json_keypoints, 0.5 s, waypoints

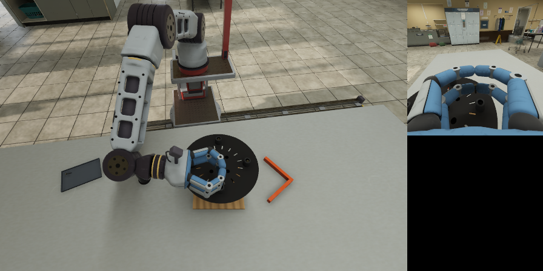R 1028 23 248, 17 98 -12, 98 -17 0, 0, tips 18 -7 129, 18 7 129, -18 9 130, -18 -9 130. Base. Camera 1235 -47 672, -62 6 -78, 13 99 -3
{"arm": {"points": [1007.0, -94.3, 262.3, 1017.9, 24.7, 247.9, 1037.6, 21.3, 247.9], "thumb": [18.4, -7.3, 129.2], "index": [18.4, 6.9, 128.9], "middle": [-18.4, 8.6, 130.0], "ring": [-18.4, -8.8, 130.0]}, "base": [0.0, 0.0, 0.000]}

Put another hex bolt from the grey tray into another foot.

{"arm": {"points": [1011.6, -95.4, 256.5, 1022.5, 23.6, 241.2, 1042.2, 20.1, 241.2], "thumb": [18.4, -7.3, 129.6], "index": [18.4, 6.2, 128.7], "middle": [-18.4, 6.2, 128.8], "ring": [-18.4, -6.4, 128.9]}}
